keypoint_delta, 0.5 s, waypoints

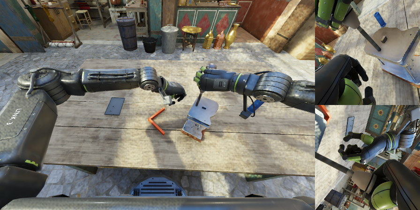R 182 292 390, -8 37 93, -99 6 -11, 0, tips 15 40 123, 21 48 124, 5 46 122, -12 47 122, -27 46 108. L 91 417 365, 13 99 7, -88 15 -44, 4, tips 18 -33 106, 18 -61 108, 6 -43 74, -10 -41 66, -21 -39 60. Base. Head 0 50. Camera 580, 0 77 64, 100 0 0

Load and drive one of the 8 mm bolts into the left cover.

R500502497499500500499500500t505524490i498481490m500499499r500500500l499498499 L500500501496501497504500501t500500500i500500500m500500500r500500499l500500500 B500500500
